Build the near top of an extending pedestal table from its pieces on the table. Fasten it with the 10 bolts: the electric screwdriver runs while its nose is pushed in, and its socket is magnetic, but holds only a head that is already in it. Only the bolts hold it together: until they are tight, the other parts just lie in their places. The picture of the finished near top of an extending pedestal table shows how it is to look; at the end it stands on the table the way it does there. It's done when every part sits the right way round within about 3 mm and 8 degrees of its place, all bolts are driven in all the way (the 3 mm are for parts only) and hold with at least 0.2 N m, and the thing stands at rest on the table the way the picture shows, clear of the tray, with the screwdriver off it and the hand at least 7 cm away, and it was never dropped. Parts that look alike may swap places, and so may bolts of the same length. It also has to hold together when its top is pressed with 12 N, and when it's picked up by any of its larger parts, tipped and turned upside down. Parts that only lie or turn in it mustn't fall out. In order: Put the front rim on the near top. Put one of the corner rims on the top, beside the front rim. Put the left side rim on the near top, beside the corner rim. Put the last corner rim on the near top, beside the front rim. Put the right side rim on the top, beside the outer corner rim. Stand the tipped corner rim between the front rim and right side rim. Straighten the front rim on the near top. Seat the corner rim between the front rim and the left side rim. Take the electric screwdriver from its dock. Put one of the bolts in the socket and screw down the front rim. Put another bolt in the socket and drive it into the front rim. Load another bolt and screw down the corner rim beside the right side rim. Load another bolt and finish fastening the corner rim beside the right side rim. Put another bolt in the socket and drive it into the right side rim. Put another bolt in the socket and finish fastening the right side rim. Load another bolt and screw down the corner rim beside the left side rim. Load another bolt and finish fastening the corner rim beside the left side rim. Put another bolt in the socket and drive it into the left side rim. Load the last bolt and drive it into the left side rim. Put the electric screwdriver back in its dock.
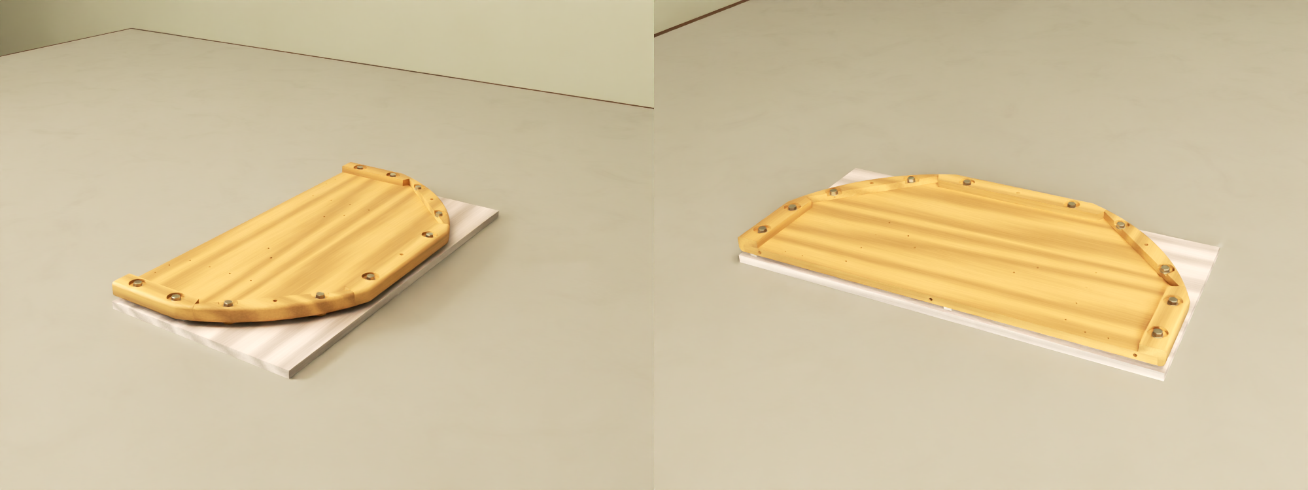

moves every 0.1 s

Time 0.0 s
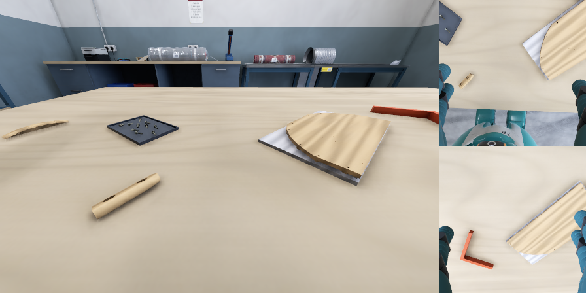C530 R594469288500600500400500502126t500425646i512574647m488574647e637446237 L512470313500600500600500499126t500575645i512426647m488426647e442437306 E500530

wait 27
R500501500 L500501500
hold
Re501495497 Le499496500
hold
Re501492496 Le498494499
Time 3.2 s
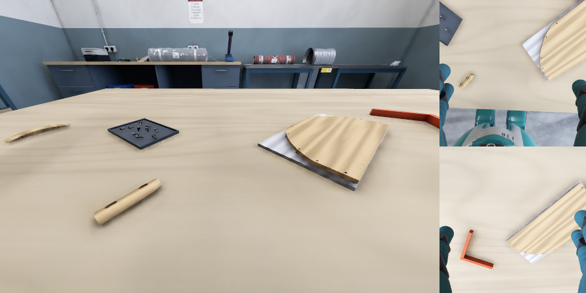C530 R594471287500600500400500503126t500425646i512574647m488574647e637446235 L512471313500600501600500498126t500575645i512426647m488426647e442437306 E500530

hold
Re501490495 Le497491498
Re501488494 L500502500
R500500500e501485493 Le497490497
Re501486494 L500503500e498493498
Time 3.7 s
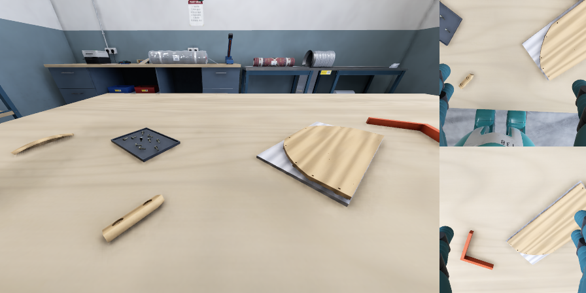C530 R594476287500600500400500501126t500425646i512574647m488574647e637445232 L512476312500600500600500499126t500575645i512426647m488426647e440438303 E500530

Re501484493 Le497491496
Re500481493 Le497490496
Re499478492 Le498489495
R500501500e499476492 Le498490495
Re497470491 Le499489493
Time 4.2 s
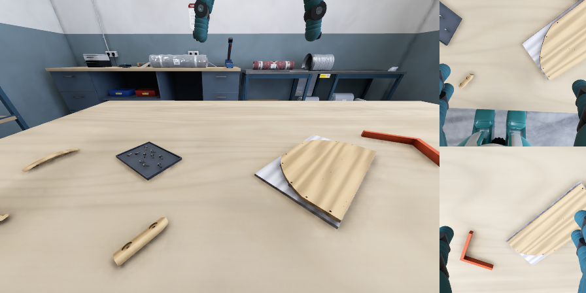C529 R595490286500600500400500503126t500425646i512574647m488574647e638447226 L514490312500600500600500497126t500575645i512426647m488426647e441445303 E500530

Re496465491 Le499490493
Re492457490 Le499489492
Re487449491 Le499490492
Re482445493 Le500490492
R500498500e480449496 Le500490492
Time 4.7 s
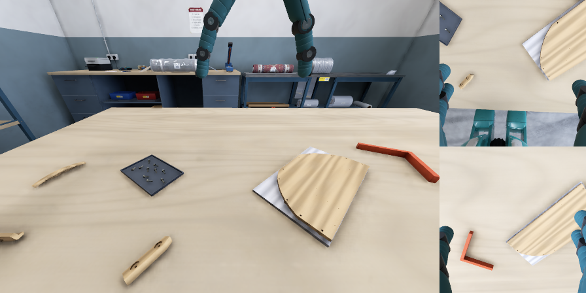C530 R594499283500600500400500501126t500425646i512574647m488574647e631430219 L511499308500600500600500499126t500575645i512426647m488426647e439449292 E500530

Re482460499 Le501492492
Re486471501 L500499500e501493492
Re489479501 L500499500
Re492485501
R499499500 L500499500
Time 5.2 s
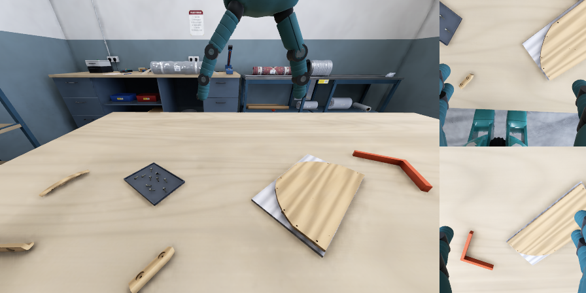C530 R590507287500600500400500500126t500425646i512574647m488574647e620422224 L507507312500600500600500500126t500575645i512426647m488426647e435453291 E500530

Re497494500
hold
hold
hold
hold
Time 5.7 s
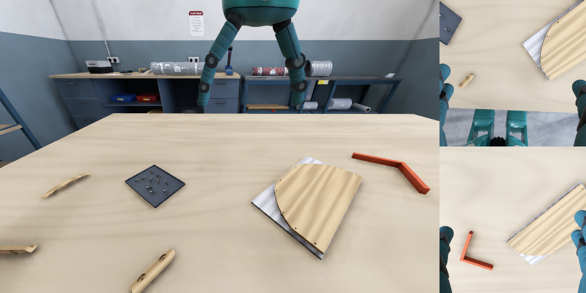C530 R594509282500600500400500501126t500425646i512574647m488574647e622422220 L511509307500600500600500499126t500575645i512426647m488426647e440454286 E500530

hold
hold
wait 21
Rt500501500i500499500m500499500 Lt500498500i500502500m500502500
Rt500510500i500490500m500490500 Lt500490500i500510500m500510500
Rt500512500i500488500m500488500 Lt500488500i500512500m500512500
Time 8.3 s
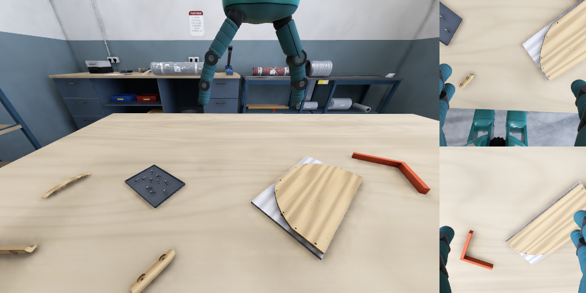C530 R594509282500600500400500501126t500428646i512571647m488571647e623422219 L511509307500600500600500499126t500572646i512429647m488429647e440454286 E500530

Rt500511500i500489500m500489500 Lt500489500i500511500m500511500
Rt500508499i500490499m500490499 Lt500492500i500511500m500511500
Rt500507500i500489500m500489500 Lt500494500i500511500m500511500
Rt500506500i500489500m500489500 Lt500494500i500511500m500511500
Rt500506500i500488500m500488500 Lt500494500i500511500m500511500
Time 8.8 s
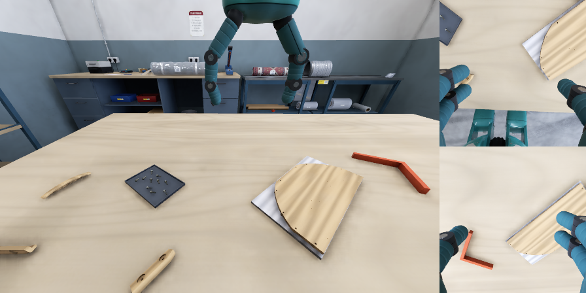C530 R594509282500600500400500501096t500442646i512554647m488554647e623422219 L511509307500600500600500499096t500559646i512446647m488446647e440454286 E500530

Rt500507499i500489496m500489496 Lt500493499i500511496m500511496
Rt500508500i500489492m500489492 Lt500493499i500511492m500511492
Rt500508500i500487486m500487486 Lt500492499i500512486m500512486
Rt500508497i500488487m500488487 Lt500491497i500512487m500512487
Rt500509493i500489491m500489491 Lt500491494i500511491m500511491
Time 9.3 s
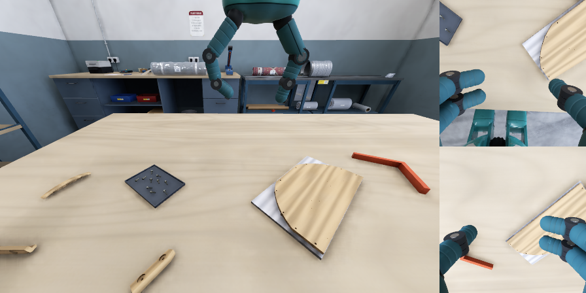C530 R594509282500600500400500501062t500453645i512533634m488533634e623422219 L511509307500600500600500499063t500547645i512466634m488466634e440454286 E500530

Rt500509490i500490496m500490496 Lt500491491i500511496m500511496
Rt500512487i500497499m500497499 Lt500487487i500504499m500504499
Rt500511490i500495500m500495500 Lt500489490i500505500m500505500
Rt500509494 Lt500491493
Rt500506498 Lt500494498
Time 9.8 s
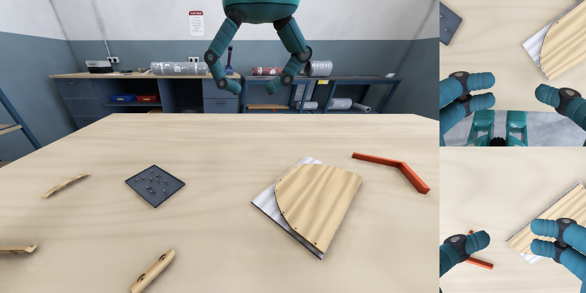C530 R594509282500600500400500501037t500470630i512524631m488524631e623422219 L511509307500600500600500499037t500530630i512476631m488476631e440454286 E500530

Rt500505500i500499500m500499500 Lt500495500
Rt500496502i500498499m500498499 Lt500506503i500501499m500501499
Rt500503500i500500499m500500499 Lt500497500i500500499m500500499
Ri500501500m500501500 Lt500497499i500500499m500500499
Ri500501501m500501501 Li500500501m500500501
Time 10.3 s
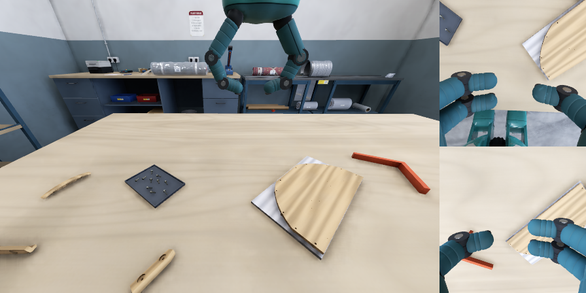C530 R594509282500600500400500501032t500474630i512523630m488523630e623422219 L511509307500600500600500499032t500526630i512477630m488477630e440454286 E500530

Li500500501m500500501
hold
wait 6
E503500
E521503
E551507
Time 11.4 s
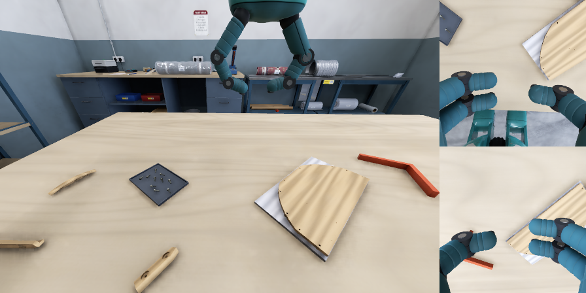C530 R595509280500600500400500503030t500476630i512523631m488523631e622422216 L513509307500600500600500497030t500524629i512477631m488477631e441454287 E503531

E585512
E610515
E620516
E611515
E584511
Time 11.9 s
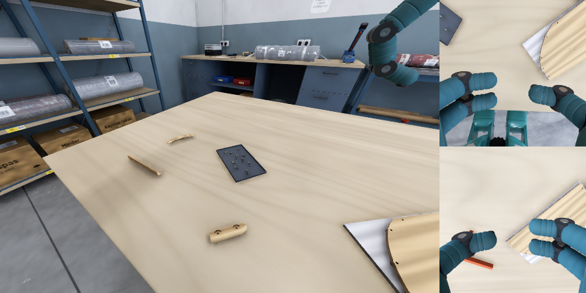C535 R612509223500600500416500555030t500476630i512523631m488523631e602423155 L556509289500600500584500445030t500524629i512477631m488477631e484454310 E533535

E549507
hold
hold
hold
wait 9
E494500
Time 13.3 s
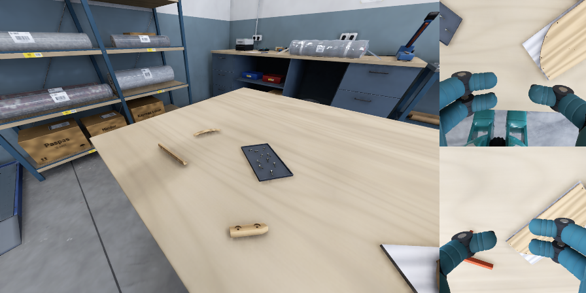C535 R610509207500600500427500569030t500476630i512523631m488523631e587423142 L566509282500600500573500431030t500524629i512477631m488477631e499454315 E543536

E476500
E448500
E416500
E387500
E365500
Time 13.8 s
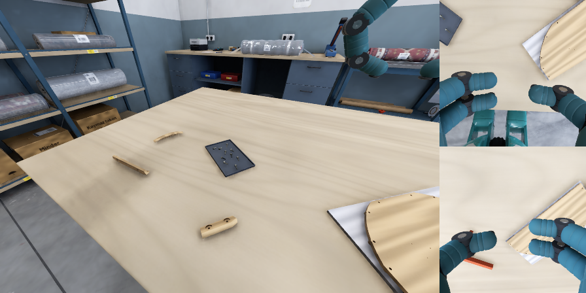C536 R610509235500600500412500548030t500476630i512523631m488523631e606422166 L549509296500600500588500452030t500524629i512477631m488477631e476454311 E525536

E350500
E344500
E346500
E357500
E377500
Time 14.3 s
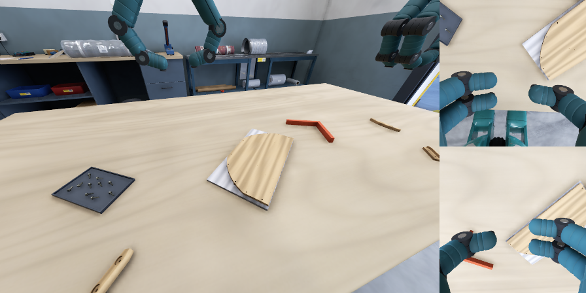C536 R570510315500600500405500468030t500476630i512523631m488523631e618424264 L484510311500600500595500532030t500524629i512477631m488477631e423455268 E482536

E404500
E437500
hold
hold
hold
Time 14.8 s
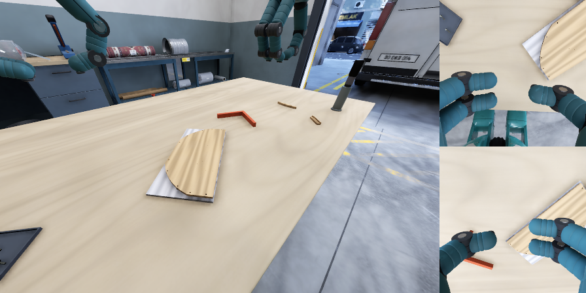C536 R529509335500600500426500433030t500476630i512523631m488523631e593422308 L452509298500600500574500568030t500524629i512477631m488477631e413454233 E457536

hold
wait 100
E501500
E513500
E537500
E569500
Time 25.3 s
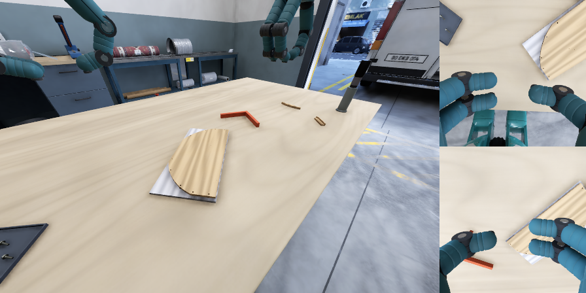C536 R531509335500600500425500434030t500476630i512523631m488523631e595422306 L453509299500600500575500566030t500524629i512477631m488477631e413454235 E460536

E600500
E626500
E642500
E649500
E645500
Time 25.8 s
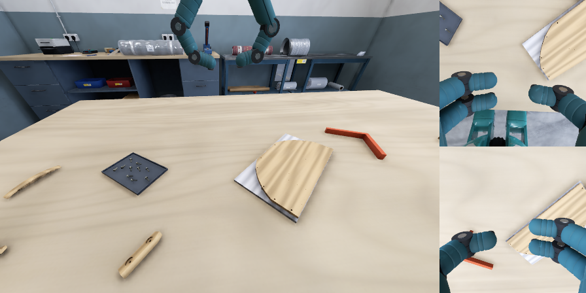C535 R587505295500600500401500487030t500476630i512523631m488523631e624418237 L502505309500600500599500513030t500524629i512477631m488477631e433450278 E494536

E630500
E605500
E573500
hold
hold
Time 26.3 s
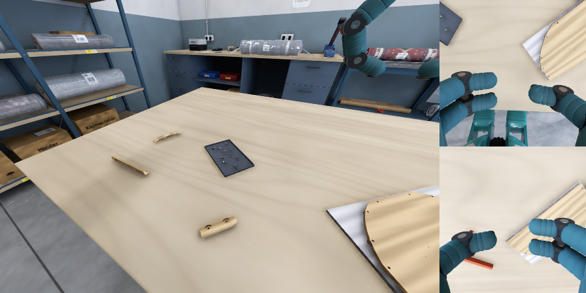C536 R610509235500600500412500547030t500476630i512523631m488523631e606422166 L549509296500600500588500453030t500524629i512477631m488477631e476454311 E529536

hold
hold
hold
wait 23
L499501500499500500500
L498502498497499499500
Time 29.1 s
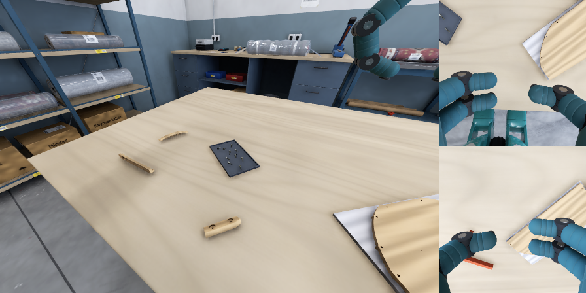C536 R610509232500600500414500550030t500476630i512523631m488523631e604422162 L551509294500600499586499450030t500524629i512477631m488477631e479454312 E530536

L497503496494499498500e493502506
Re499500500 L496503494490498497500e489501507
L495504493488497497500e486503508
L493502491485496496500e482503509
L492503489482495495500e478506510
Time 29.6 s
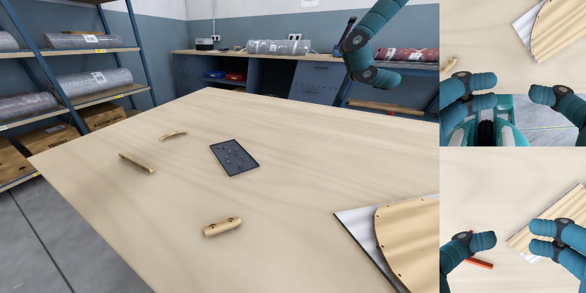C536 R610508232500600500414500550030t500476630i512523631m488523631e604422162 L549510290506598480588485455030t500524629i512477631m488477631e472455316 E530536

L493500489480493493500e474506511
L493497488478491492500e471505510
L492495490476488492500e467507510
L494489493475485492500e464507509
L495486497473482492500e462508509
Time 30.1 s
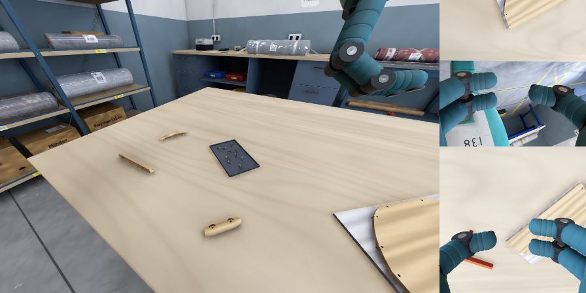C536 R610508232500600500414500550030t500476630i512523631m488523631e604422162 L545507283531576443590457491030t500524629i512477631m488477631e455459321 E530536

L496482504472479491500e458507507
L496480513472475492500e456506504
R500499500 L496479522473472493500e454505501
L494483531473469494500e454506498
L491487542474466496500e452504495
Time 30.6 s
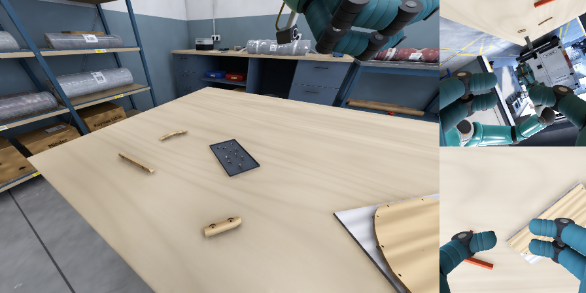C536 R611508231500600500414500550030t500476630i512523631m488523631e604422162 L544496292568540439573456552030t500524629i512477631m488477631e431461323 E530536

L486492552475464498500e452502491
L479501558475462500500e453501489
L471510562477460503500
L461521563477460507500e456497483
L452525560478461509500
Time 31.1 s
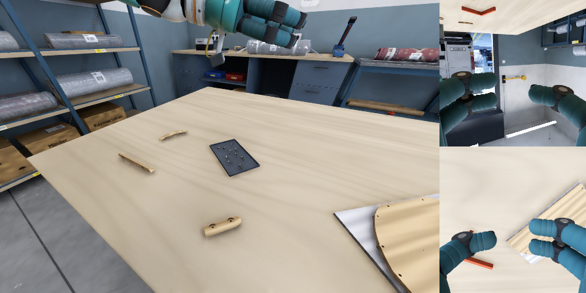C536 R611508232500600500414500550030t500476630i512523631m488523631e604422162 L528499329596527494507498600030t500524629i512477631m488477631e405460316 E530536

L442535553479462512500
L434542544480463514500
L428543534480465515500e468488477
L424544521480467516500
L421544509480469518500
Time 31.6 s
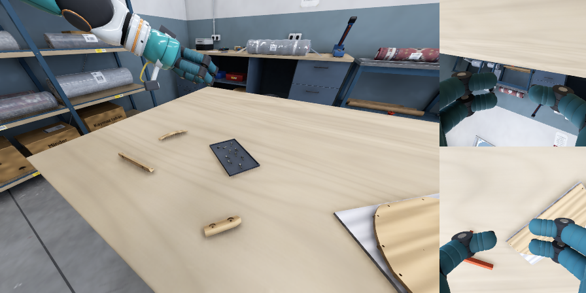C536 R611508232500600500414500550030t500476630i512523631m488523631e604422162 L488523349572558538440525576030t500524629i512477631m488477631e387455303 E530536

L424538498481473517500e478487477
Re498496502 L429534489482476516500
L435530482482479515500
L443521479484481514500
L450521476485484513500
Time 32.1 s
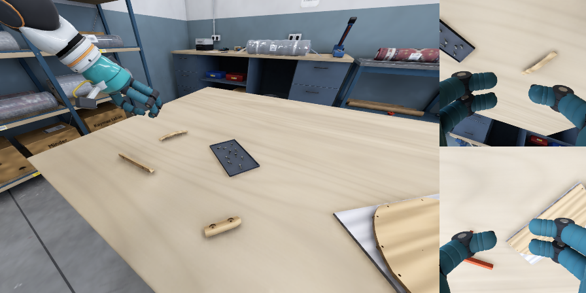C536 R611508231500600500414500550030t500476630i512523631m488523631e604422163 L450541341535587536409522535030t500524629i512477631m488477631e377448291 E530536

L458513477488487510500
L467509479490490508500
L476506483492492506500
L484504488494495504500
L492502494496497503500
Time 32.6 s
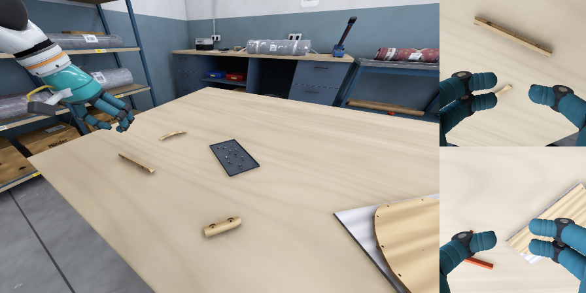C536 R611508232500600500414500550030t500476630i512523631m488523631e604422162 L436545331520594527403515518030t500524629i512477631m488477631e374444285 E530536

L497501498
L500500500500500500500
hold
hold
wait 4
L501500500499500500500
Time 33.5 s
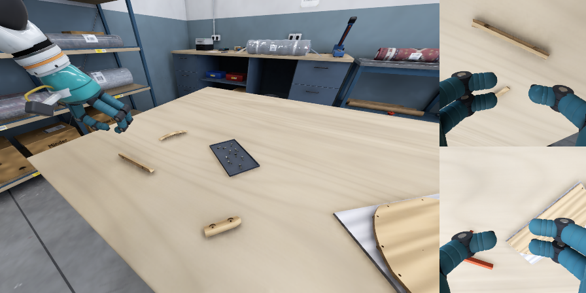C536 R611508232500600500414500550030t500476630i512523631m488523631e604422162 L435545331518595525402514517030t500524629i512477631m488477631e374444285 E530536

L502498499497500502500
L503497498494499504500
L505495496490498507500
L506494494488497509500
L506493494488497509500
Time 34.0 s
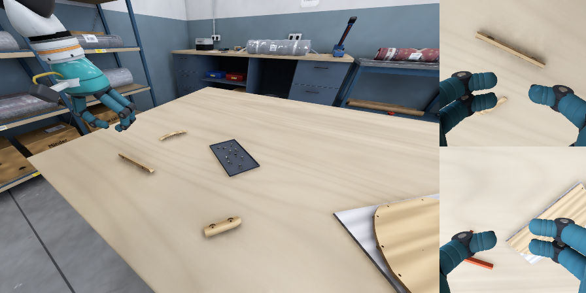C536 R611508232500600500414500550030t500476630i512523631m488523631e604422162 L437543329508599512401507512030t500524629i512477631m488477631e376446290 E530536

L505494495490498507500
L504496497493499505500
L502498498496499503500
L501499499
hold
hold
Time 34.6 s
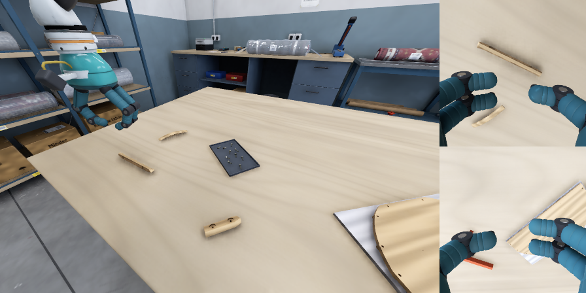C536 R611508232500600500414500550030t500476630i512523631m488523631e604422162 L438541327500600501400500509030t500524629i512477631m488477631e380448295 E530536

hold
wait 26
L500501500499498500500
L501502500499492500500
L502505499500484500500
L504509498500472500500
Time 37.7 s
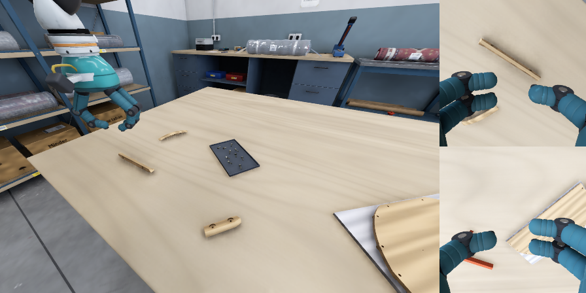C536 R611508232500600500414500550030t500476630i512523631m488523631e604422162 L439542327500600501400500497030t500524629i512477631m488477631e380449295 E530536

L506512498500462500500
L508514499500457500500
L508515499500455500500
L507517499500456500500
L506519499500463500500
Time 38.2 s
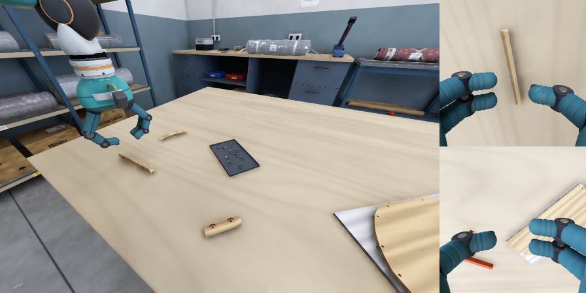C536 R611508232500600500414500550030t500476630i512523631m488523631e604422162 L443550326500600501432500426030t500524629i512477631m488477631e383454300 E530536

L503522498500477500500
L501522499501489500500
L500518500
L500512500500499500500
hold
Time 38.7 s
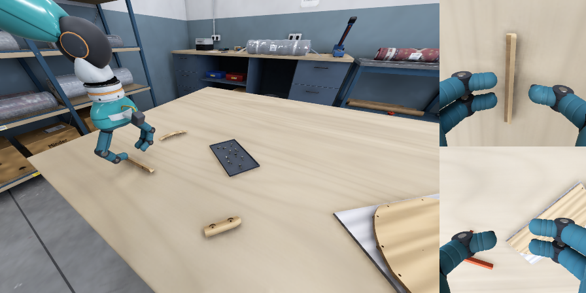C536 R611508232500600500414500550030t500476630i512523631m488523631e604422162 L444561325500600501451500413030t500524629i512477631m488477631e386460303 E530536

hold
hold
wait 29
L498502502
L494505505
L489508507i500501500m500501500
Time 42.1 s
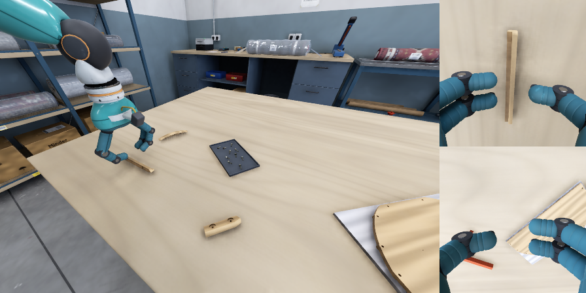C536 R611508232500600500414500550030t500476630i512523631m488523631e604422162 L442562327500600501451501413030t500524629i512477631m488477631e386461303 E530536

L484511509t500497499i500503499m500503499
L482513510t500494498i500505498m500505498
L482513510t500491496i500508497m500508497
L486512508t500500501i500499501m500499501
L493510504t500503502
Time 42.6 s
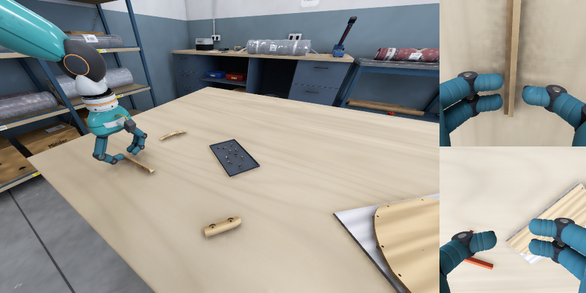C536 R611508232500600500414500550030t500476630i512523631m488523631e604422162 L434568332500600501451500413017t500517627i512483629m488483629e384462302 E530536

L498509501i500496502m500496502
L500508501
L500505501
L500502500
hold
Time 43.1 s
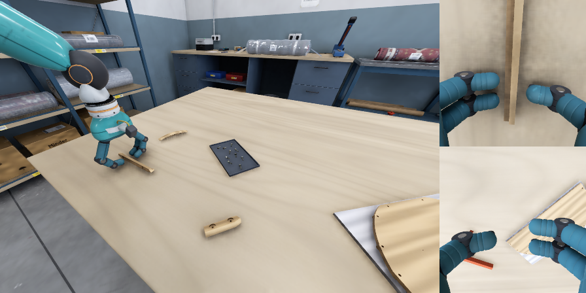C536 R611508232500600500414500550030t500476630i512523631m488523631e604422162 L433572332500600501451500413025t500522629i512479631m488479631e385464303 E530536

hold
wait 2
Lt500494500i500505500m500505500
hold
Li500505500m500505500
Lt500497500i500505500m500505500
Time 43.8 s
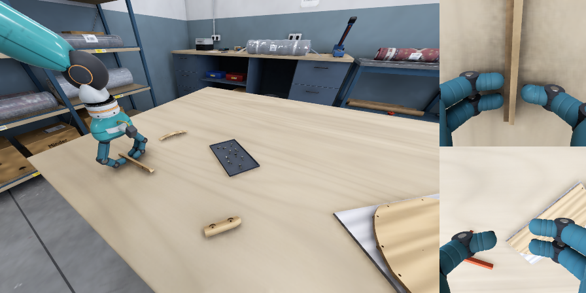C536 R611508232500600500414500550030t500476630i512523631m488523631e604422162 L433572332500600501451500413016t500517630i512484631m488484631e385464303 E530536

Lt500498500i500505500m500505500
Lt500498500i500505500m500505500
Lt500497500i500505500m500505500
Lt500496500i500505500m500505500
Lt500496500i500505500m500505500
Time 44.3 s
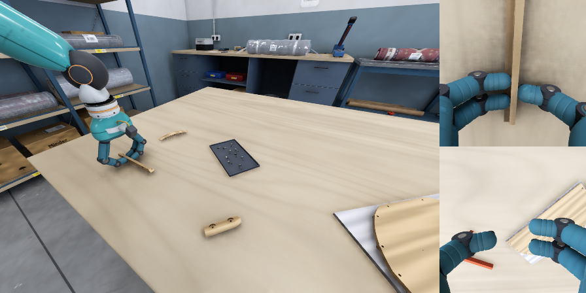C536 R611508232500600500414500550030t500476630i512523631m488523631e604422162 L433572332500600501451500413006t500513630i512490631m488490631e385464303 E530536

Lt500496500i500505500m500505500
Lt500500499i500501499m500501499
Lt500498498i500502498m500502498
Lt500496496i500503497m500503497
hold
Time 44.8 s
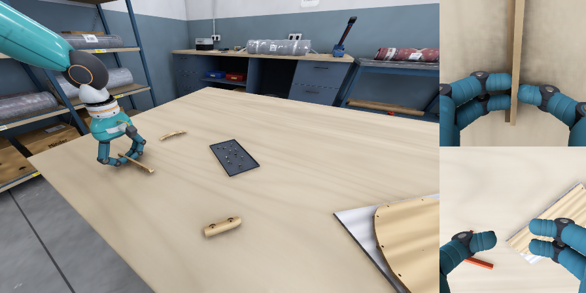C536 R611508232500600500414500550030t500476630i512523631m488523631e604422162 L433572332500600501451500413003t500512629i512492631m488492631e385464303 E530536

Lt500495497i500504498m500504498
hold
hold
Li500504498
hold
hold
hold
Lt500496498
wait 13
Lt500496499
hold
hold
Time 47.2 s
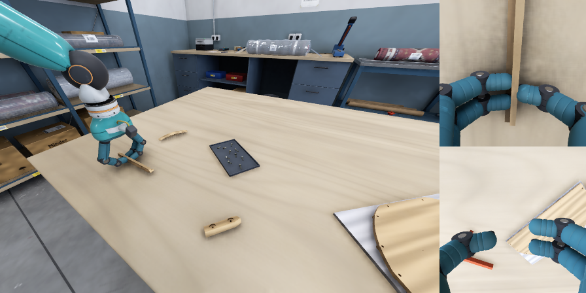C536 R611508232500600500414500550030t500476630i512523631m488523631e604422162 L433572332500600501451500413002t500511629i512493630m488493630e385464303 E530536

hold
Lt500496498m500504498
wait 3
R501500500501502500500
R503501499501506501500
R505501498502509502500
R506502498503512502500
